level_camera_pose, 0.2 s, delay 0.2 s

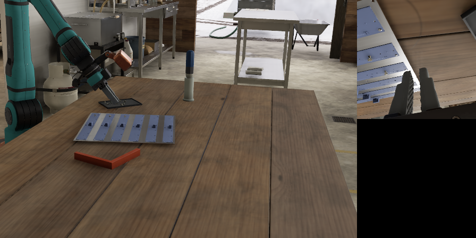R -218 446 1714, 62 79 0, 1 -1 100, 11. Base. Camera 502, 1 29 96, 100 -3 0
R445612678562579500501499600011 B500500500

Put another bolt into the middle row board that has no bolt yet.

R449613700532595501497500600011
